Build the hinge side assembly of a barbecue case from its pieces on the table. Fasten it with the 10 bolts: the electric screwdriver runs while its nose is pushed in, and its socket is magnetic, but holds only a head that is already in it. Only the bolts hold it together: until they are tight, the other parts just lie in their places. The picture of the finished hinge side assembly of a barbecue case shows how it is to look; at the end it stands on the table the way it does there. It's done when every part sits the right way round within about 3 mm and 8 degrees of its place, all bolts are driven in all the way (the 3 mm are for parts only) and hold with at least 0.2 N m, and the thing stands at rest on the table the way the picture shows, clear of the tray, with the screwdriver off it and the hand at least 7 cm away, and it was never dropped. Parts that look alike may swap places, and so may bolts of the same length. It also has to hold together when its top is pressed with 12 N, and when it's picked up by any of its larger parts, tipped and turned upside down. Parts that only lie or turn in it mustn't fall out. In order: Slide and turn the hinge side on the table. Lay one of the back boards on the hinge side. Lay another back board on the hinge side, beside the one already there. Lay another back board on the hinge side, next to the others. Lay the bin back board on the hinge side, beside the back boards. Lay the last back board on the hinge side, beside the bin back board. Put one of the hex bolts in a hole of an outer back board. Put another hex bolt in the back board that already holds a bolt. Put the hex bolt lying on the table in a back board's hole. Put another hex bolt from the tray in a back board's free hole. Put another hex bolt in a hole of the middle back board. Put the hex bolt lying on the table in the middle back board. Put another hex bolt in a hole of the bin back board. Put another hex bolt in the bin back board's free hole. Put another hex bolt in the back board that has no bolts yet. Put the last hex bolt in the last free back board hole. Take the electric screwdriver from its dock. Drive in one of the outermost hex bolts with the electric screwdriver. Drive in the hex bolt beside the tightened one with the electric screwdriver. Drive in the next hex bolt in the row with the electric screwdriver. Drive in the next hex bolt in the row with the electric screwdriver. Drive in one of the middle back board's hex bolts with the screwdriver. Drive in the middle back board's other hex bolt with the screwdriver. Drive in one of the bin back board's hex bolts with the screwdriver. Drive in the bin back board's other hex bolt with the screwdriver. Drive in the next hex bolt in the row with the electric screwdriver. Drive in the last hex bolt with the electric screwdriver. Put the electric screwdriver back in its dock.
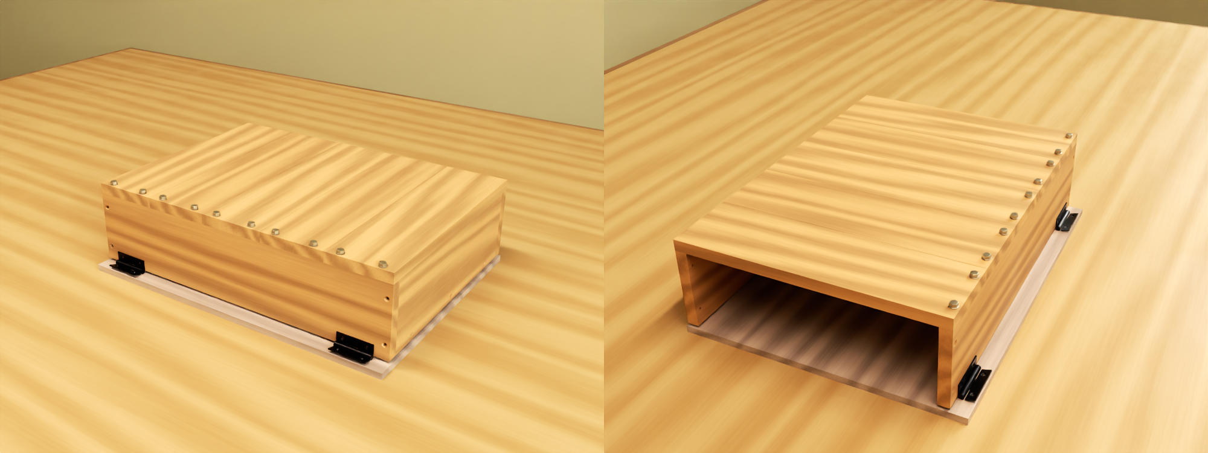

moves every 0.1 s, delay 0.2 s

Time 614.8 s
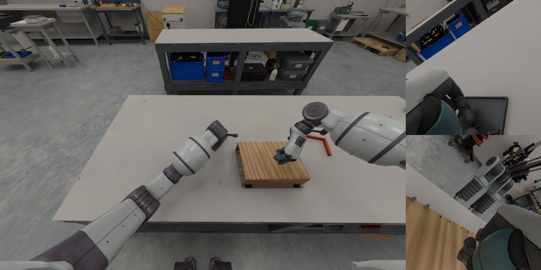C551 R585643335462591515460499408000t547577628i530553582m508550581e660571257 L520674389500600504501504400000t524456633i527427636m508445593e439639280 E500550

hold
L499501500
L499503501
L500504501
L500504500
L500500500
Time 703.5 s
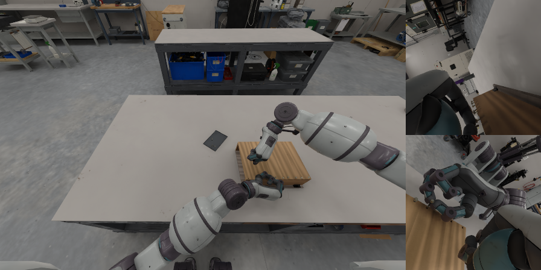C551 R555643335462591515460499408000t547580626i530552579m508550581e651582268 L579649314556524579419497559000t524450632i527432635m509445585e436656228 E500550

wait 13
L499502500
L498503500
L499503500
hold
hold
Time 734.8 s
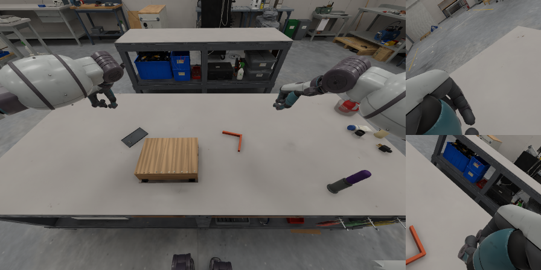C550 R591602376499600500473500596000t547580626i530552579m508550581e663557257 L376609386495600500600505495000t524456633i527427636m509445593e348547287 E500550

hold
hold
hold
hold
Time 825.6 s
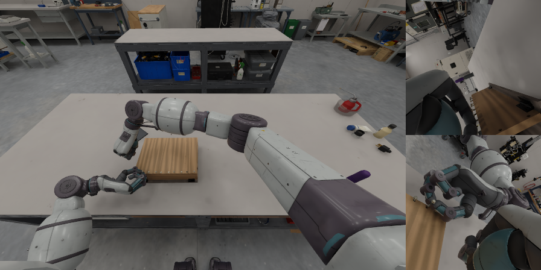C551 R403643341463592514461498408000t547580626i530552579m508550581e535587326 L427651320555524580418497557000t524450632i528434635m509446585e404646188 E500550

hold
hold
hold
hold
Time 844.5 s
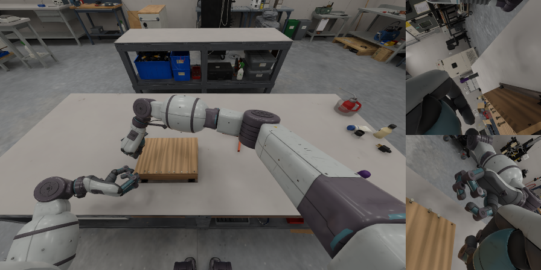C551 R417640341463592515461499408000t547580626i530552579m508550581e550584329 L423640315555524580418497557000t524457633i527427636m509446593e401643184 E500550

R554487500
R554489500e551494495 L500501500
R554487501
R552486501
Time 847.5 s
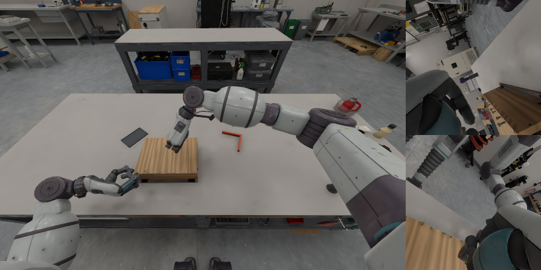C551 R463629342463592514461499408000t547580626i530552579m508550581e594578323 L423639315555524580418497557000t524457633i527427635m509446593e400643184 E500550

L508455492492503501500m500500496
L510447490490504501500t500499499i500502499
L512445490489505501500t500499500i500501500m500500496
L513445490489505501500m500500496
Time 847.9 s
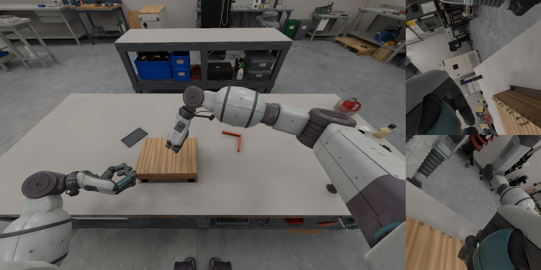C550 R463629342462592514461499408000t547580626i530552579m508550581e594578323 L426625312557533576420502559000t524454632i527429634m509446591e390639187 E500550

L513447491488504502500
L511451492486504504500t500499500
L510455494484504505500i500501500m500500499
L509462497483504506500
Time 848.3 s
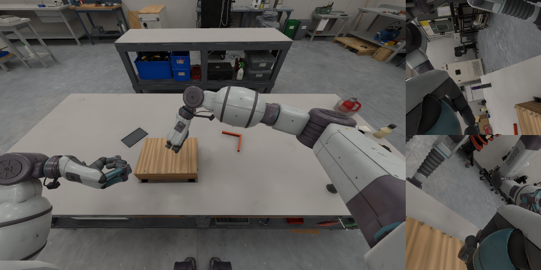C551 R463629342463592514461498408000t547580626i530552579m508550581e594578323 L431604308559547566422509562000t524453632i527430635m509446586e373631198 E500550

L508470500482503507500
L506481503482501508500t500499500
L505491506483500509500
L504501508483499509500
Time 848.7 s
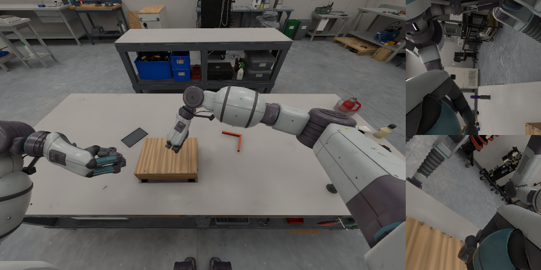C551 R463629342463592514461499408000t547580626i530552579m508550581e594578323 L435590306555567549424517562000t524453632i527431635m509446586e354615214 E500550

L502510510484498510500i500501500
L501521512485497511500
L499529514485496512500
L498536515486496512500t500499500
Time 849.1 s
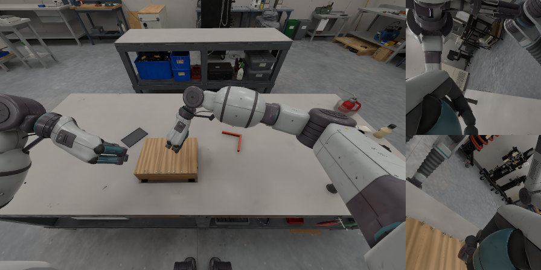C551 R463629342463592514461499408000t547580626i530552579m508550581e594578323 L435593309543584532420520556000t524452632i527431635m509446586e344601226 E500550

L497541516487495511500
L497546517489495511500
L496549518491494510500i500501500
L495551518492494510500
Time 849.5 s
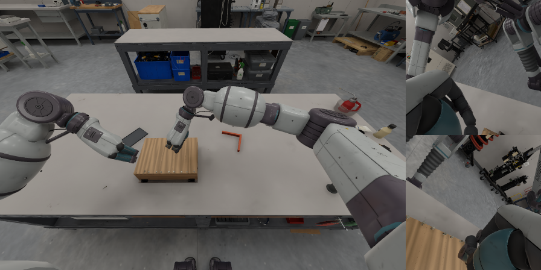C551 R463629342463592514461499408000t547580626i530552579m508550581e594578323 L434609314527595516413517547000t525451632i527432635m509446586e343597235 E500550

L494552518492494510500
L494551518493495509500t500499500
L495549517494495509500
L496543513495496507500
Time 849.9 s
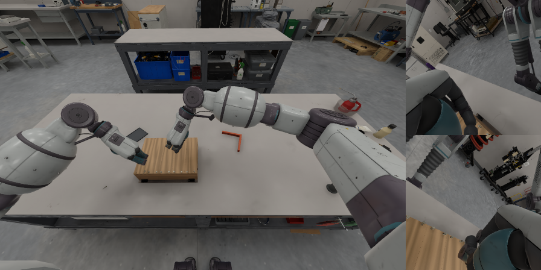C550 R463629342463592514461499408000t547580626i530552579m508550581e594578323 L431630321513599505408510538000t525451632i528432635m509446586e348603240 E500550

L497534509497497505500i500501500
L498521504
L499511501
L500504500501500501500t500499500
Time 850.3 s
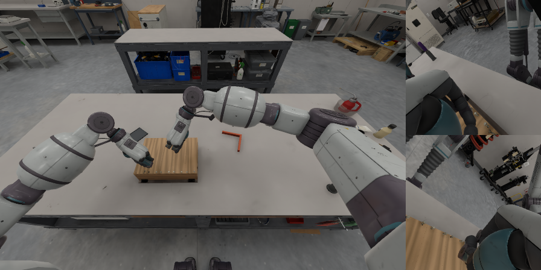C551 R463629342463592514461499408000t547580626i530552579m508550581e594578323 L429647326505600498406505533000t525451633i528432635m509446586e352607243 E500550

hold
hold
hold
hold
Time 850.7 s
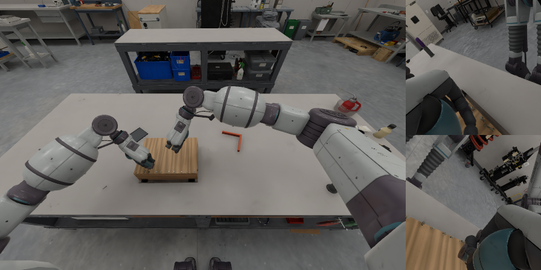C551 R463629342463592514461499408000t547580626i530552579m508550581e594578323 L429648326504600499406504533000t525451633i528433635m509446586e352607243 E500550

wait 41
L500502500
L500505500
L500508499
L500509499
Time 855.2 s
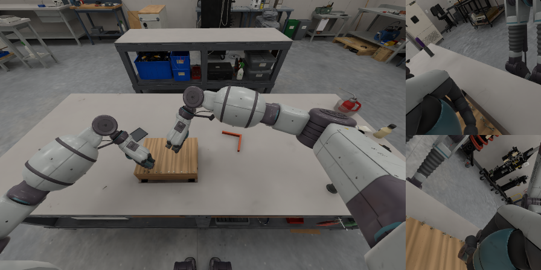C551 R463629342462592514461499408000t547580626i530552579m508550581e594578323 L429649326504600499406504533000t525451633i528433635m509446586e352607243 E500550

L500508500
L500507501
L500505501
hold
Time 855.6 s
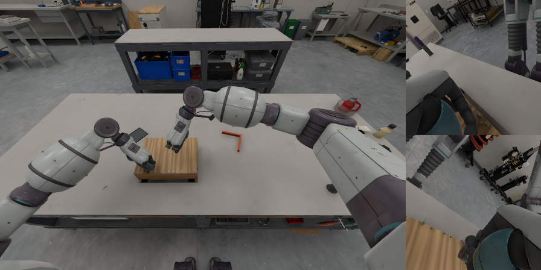C551 R463629342463592514461499408000t547580626i530552579m508550581e594578323 L429652326504600499406504533000t525451633i528433635m509446586e352608242 E500550

L500500500
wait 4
L500501500
L500502500
L500503500
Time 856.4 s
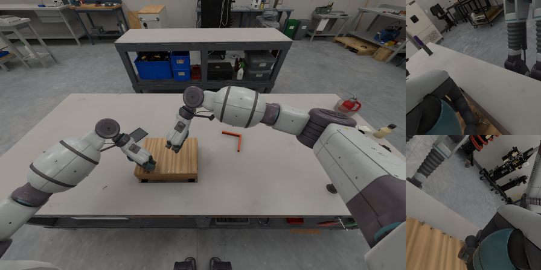C551 R463629342463592514461499408000t547580626i530552579m508550581e594578323 L429653326504600499406504533000t525451633i528433635m509446586e353609242 E500550

L500503500
hold
L500502500
L500502500
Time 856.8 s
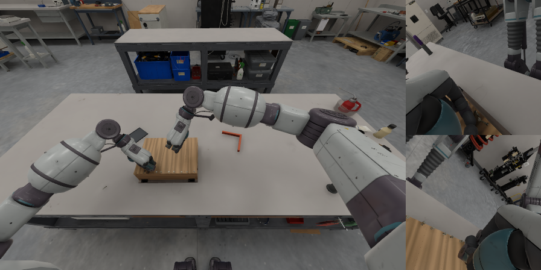C551 R463629342463592514461499408000t547580626i530552579m508550581e594578323 L429654326504600499406504533000t525451633i528433635m509446586e353609242 E500550

hold
L501501500
Li500501500
L500500500
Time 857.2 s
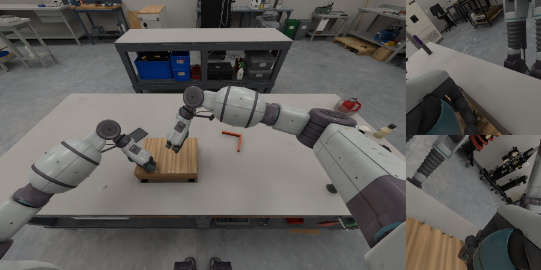C551 R463629342463592514461499408000t547580626i530552579m508550581e594578323 L429655326504600499406504533000t525451633i528433635m509446586e353609242 E500550

hold
hold
hold
Lt500499500
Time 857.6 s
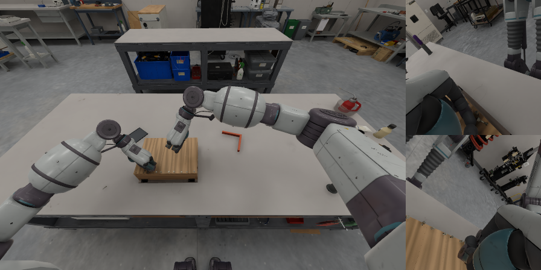C551 R463629342462592514461499408000t547579626i530552579m508550581e594578323 L429655326504600499406504533000t525450633i528433635m509446586e353609242 E500550

hold
hold
Li500501500
hold
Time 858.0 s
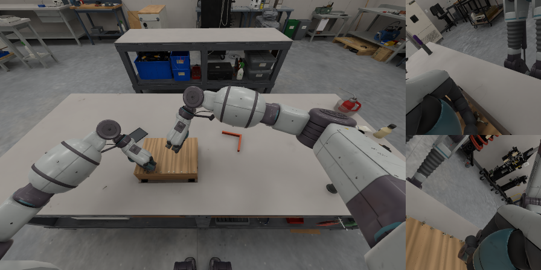C551 R463629342462592514461499408000t547580626i530552579m508550581e594578323 L429655326504600499406504533000t525450633i528433635m509446586e353609242 E500550

hold
Lt500499500
hold
hold
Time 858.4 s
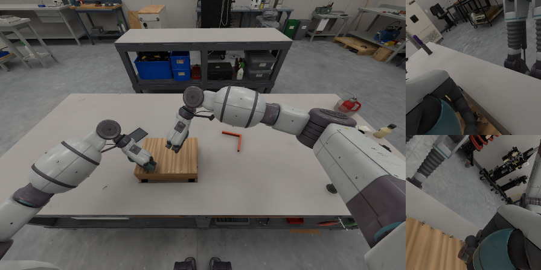C551 R463629342462592514461499408000t547579627i530552579m508550581e594578323 L429655326504600499406504533000t525450633i528434635m509446586e353609242 E500550

hold
hold
hold
Li500501499
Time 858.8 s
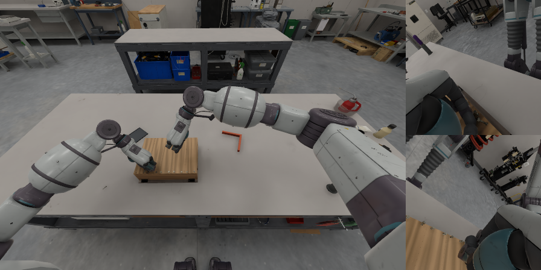C551 R463629342462592514461499408000t547579626i530552579m508550581e594578323 L429655326504600499406504533000t525449633i528434635m509446586e353609242 E500550

hold
Li500501500
hold
hold
